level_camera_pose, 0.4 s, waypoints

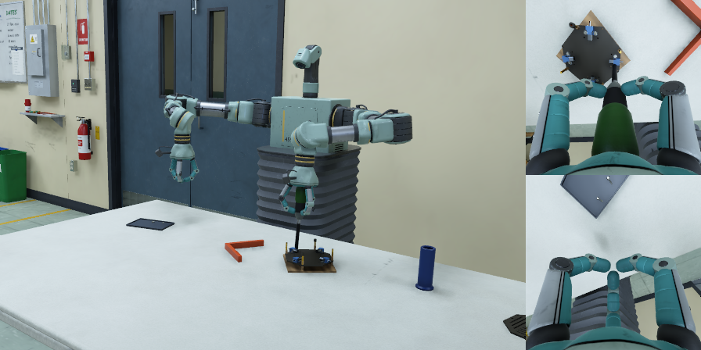R -294 388 1892, 1 100 0, 10 0 100, 10, tips 0 -13 133, 11 7 133, -11 6 133. L 124 398 1501, -5 100 -7, -99 -4 15, 23, tips 0 20 132, 13 -11 132, -20 -9 132. Base. Camera 538, 1 18 98, 100 -3 0
R426597723501600500510500600010t500500500i500500500m500500500 L531600625495600493401496515023t500500500i500500500m500500500 B500500500

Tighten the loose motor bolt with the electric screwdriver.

R427597723501600500510500600010 L531599625495600493401496515008t500484490i482511483m523513482
